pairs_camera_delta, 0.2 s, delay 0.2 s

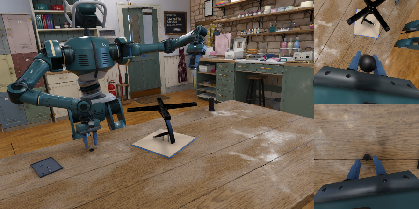R -337 204 1113, 6 96 27, -73 23 -65, 38. L 210 -232 1283, -24 97 -6, -73 -14 67, 34. Base. Camera 515, -6 -96 -27

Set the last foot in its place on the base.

R: position x=-1 y=+7 z=+3 rotation rx=+0.0 ry=+0.0 rz=-0.1 | L: position x=+0 y=-1 z=+0 rotation rx=+0.1 ry=+0.0 rz=+0.1 grip=-34 | base forward=+0 left=+0 turn_left=+0.0
